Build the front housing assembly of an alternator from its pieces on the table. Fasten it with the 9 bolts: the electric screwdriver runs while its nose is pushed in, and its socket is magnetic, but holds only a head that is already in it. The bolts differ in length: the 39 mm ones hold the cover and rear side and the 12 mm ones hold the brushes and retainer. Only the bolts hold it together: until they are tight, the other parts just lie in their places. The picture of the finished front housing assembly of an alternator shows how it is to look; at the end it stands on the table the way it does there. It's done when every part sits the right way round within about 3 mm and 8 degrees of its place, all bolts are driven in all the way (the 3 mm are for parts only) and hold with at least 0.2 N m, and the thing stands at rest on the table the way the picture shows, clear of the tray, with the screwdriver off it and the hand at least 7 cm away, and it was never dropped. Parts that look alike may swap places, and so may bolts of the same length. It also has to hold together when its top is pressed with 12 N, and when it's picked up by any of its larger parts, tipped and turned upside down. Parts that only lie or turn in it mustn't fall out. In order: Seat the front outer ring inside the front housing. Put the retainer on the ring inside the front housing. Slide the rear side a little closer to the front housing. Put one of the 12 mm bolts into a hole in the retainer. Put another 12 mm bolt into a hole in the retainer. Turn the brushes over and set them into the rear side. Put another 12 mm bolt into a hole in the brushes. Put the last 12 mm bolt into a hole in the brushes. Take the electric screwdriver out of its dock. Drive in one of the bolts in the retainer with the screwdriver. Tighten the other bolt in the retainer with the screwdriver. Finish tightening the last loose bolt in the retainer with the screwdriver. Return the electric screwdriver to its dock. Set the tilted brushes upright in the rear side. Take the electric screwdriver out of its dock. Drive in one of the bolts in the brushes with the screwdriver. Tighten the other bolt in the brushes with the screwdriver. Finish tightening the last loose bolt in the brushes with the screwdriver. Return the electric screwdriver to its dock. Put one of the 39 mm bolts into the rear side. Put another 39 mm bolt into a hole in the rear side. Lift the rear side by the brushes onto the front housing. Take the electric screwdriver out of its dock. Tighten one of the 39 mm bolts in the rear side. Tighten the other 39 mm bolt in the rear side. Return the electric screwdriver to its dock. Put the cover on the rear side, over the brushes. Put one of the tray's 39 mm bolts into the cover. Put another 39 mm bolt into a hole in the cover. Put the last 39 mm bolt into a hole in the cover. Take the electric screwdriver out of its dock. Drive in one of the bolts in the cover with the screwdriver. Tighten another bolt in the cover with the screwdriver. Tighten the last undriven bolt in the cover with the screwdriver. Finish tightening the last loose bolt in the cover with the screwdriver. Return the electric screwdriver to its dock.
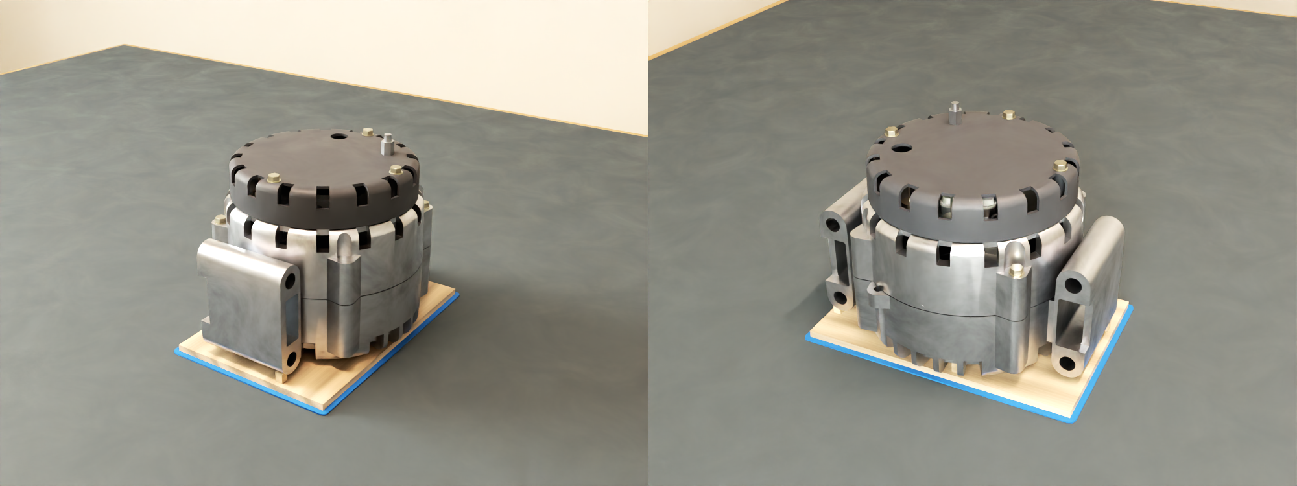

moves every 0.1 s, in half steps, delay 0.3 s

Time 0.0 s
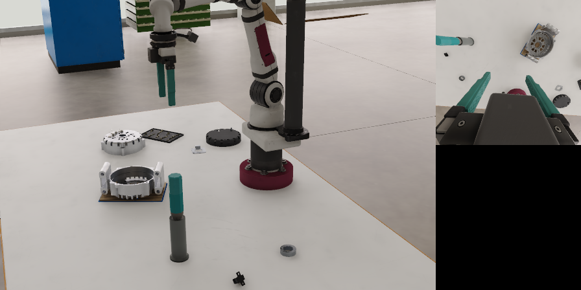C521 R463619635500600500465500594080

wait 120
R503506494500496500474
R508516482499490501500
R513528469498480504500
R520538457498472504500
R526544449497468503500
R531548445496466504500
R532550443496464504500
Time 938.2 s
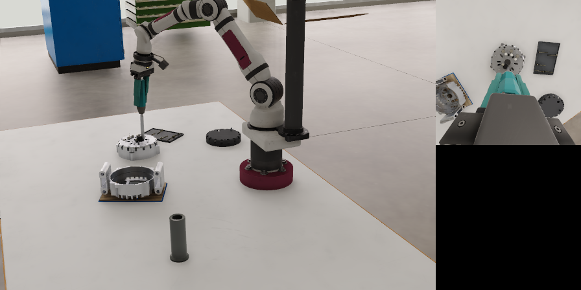C521 R428656749486599507551501586031

hold
hold
hold
hold
hold
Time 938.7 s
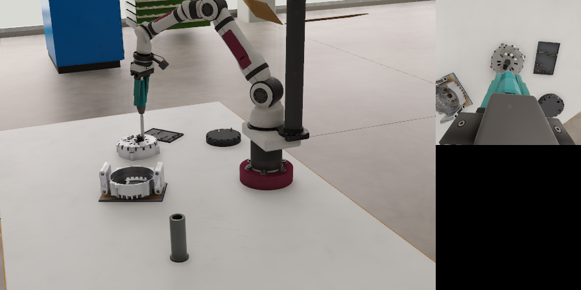C521 R428656749486599507551501586031

hold
hold
hold
hold
hold
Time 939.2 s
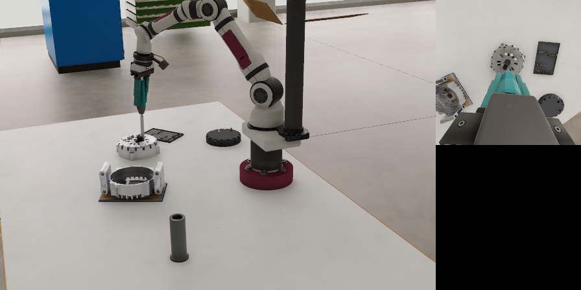C521 R428656749486599507551501586031

hold
hold
hold
hold
hold
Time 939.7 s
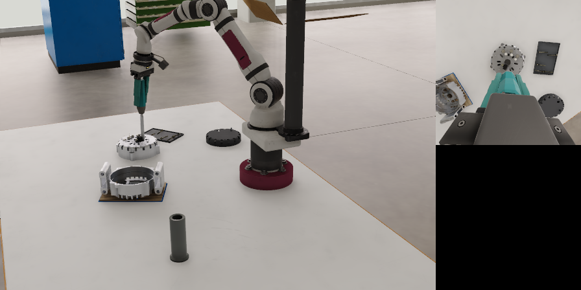C521 R428656749486599507551501586031

hold
hold
hold
hold
hold
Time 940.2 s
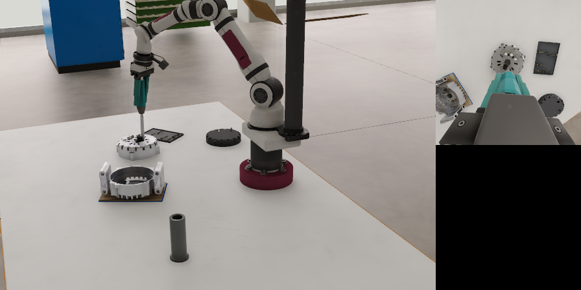C521 R428656749486599507551501586031

hold
hold
hold
hold
hold
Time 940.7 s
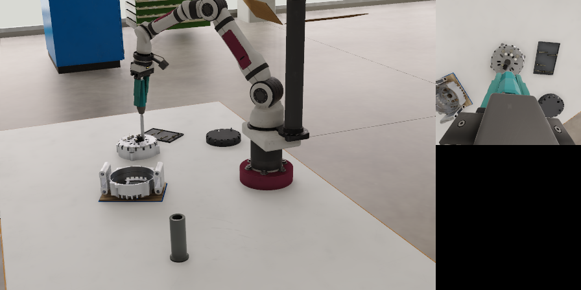C521 R428656749486599507551501586031

hold
hold
hold
hold
hold
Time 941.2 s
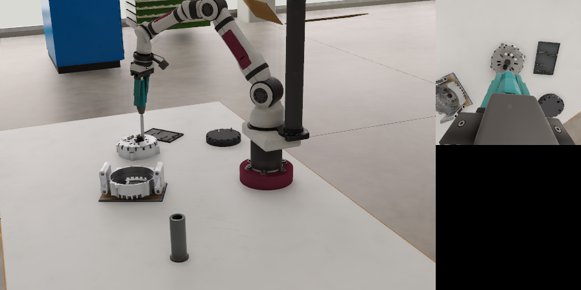C521 R428656749486599507551501586031

hold
hold
hold
hold
hold
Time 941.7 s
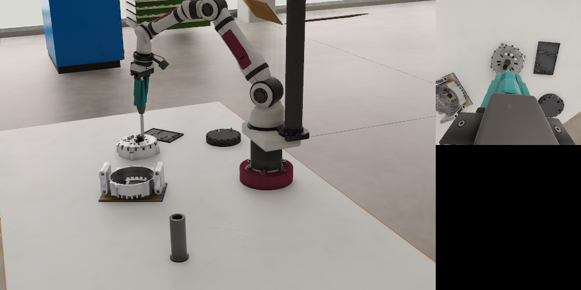C521 R428656749486599507551501586031

hold
hold
hold
hold
hold
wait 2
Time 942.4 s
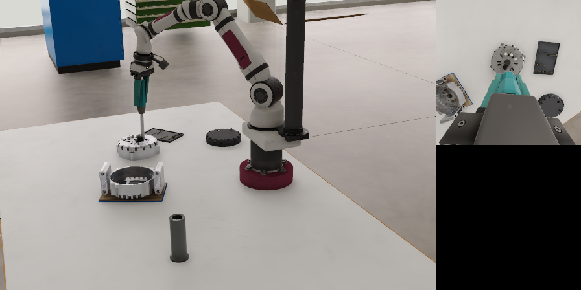C521 R428656749486599507551501586031

hold
hold
hold
hold
hold
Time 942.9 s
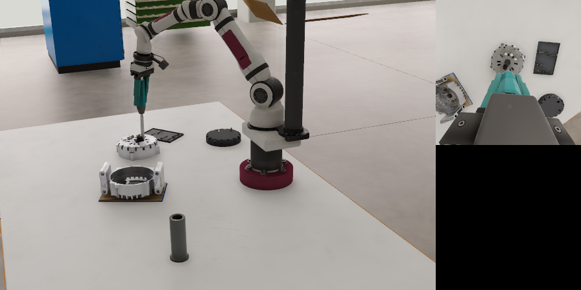C521 R428656749486599507551501586031

hold
hold
hold
hold
hold
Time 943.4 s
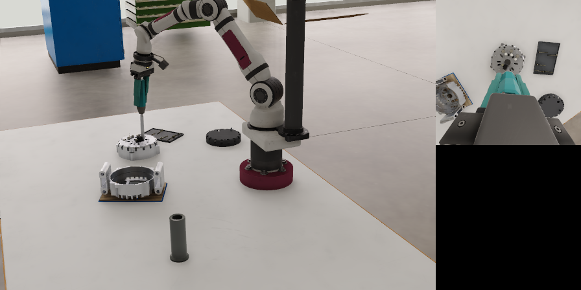C521 R428656749486599507551501586031

hold
R503492500
R503464500
R494448500501498499500
R476462495500496500500
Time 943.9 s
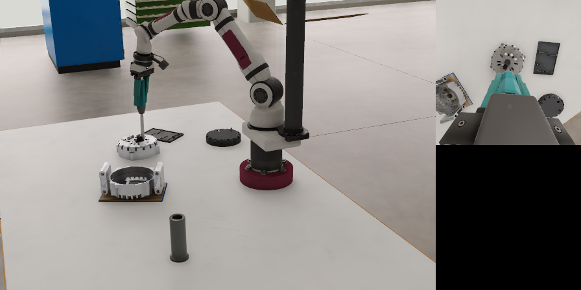C521 R429655749486599507551501586031

R465486491500494500500
R466504490501494501500
R476508492501494501500
R487504495
hold
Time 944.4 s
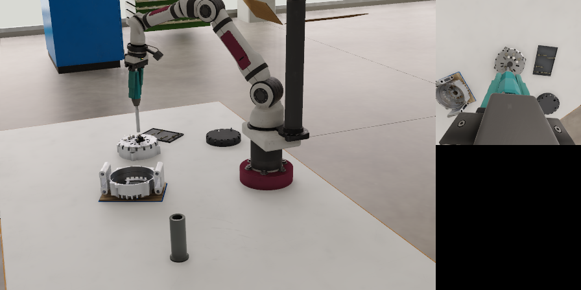C521 R423649747487599507548500588031

hold
hold
hold
hold
hold
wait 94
